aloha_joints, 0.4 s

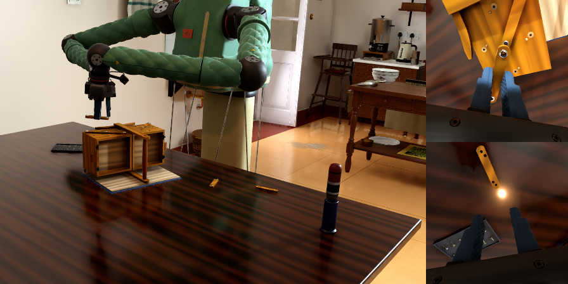R joints 45 66 -70 137 -120 73 -141, 500 -223 123, 11 23 -97, -50 85 15, 34. L joints 71 36 -75 95 83 -89 10, 809 101 224, -6 -16 -98, 73 67 -16, 13. Torso joints 750. Camera 1955 1449 631, -78 -57 -27, -60 80 5
[1.242, 0.627, -1.303, 1.657, 1.453, -1.557, 0.168, 0.12, 0.777, 1.147, -1.226, 2.391, -2.092, 1.274, -2.455, 0.31, 0.750]

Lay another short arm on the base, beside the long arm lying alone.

[1.255, 0.635, -1.388, 1.660, 1.312, -1.572, 0.136, 0.00, 0.759, 1.081, -1.352, 2.366, -2.200, 1.471, -2.551, 0.31, 0.754]
